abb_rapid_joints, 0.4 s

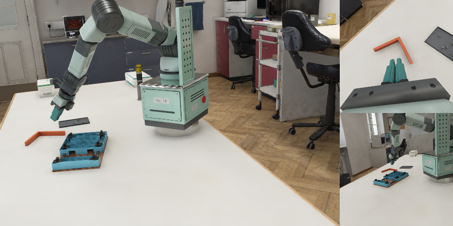R joints -78 62 -43 113 -38 -14 -86, 445 291 866, 59 8 -80, 13 -99 0, 6. Camera -783 1411 1347, 48 -83 -30, -87 -48 -6
MoveAbsJ [-77.7,61.9,-43.5,112.5,-38.4,-13.8,-86.4], vmax, fine, tool0;
g_MoveTo 6.0;

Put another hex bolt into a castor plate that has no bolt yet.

MoveAbsJ [-55.8,50.0,-6.8,104.1,-51.8,11.6,-93.3], vmax, fine, tool0;
g_MoveTo 0.0;
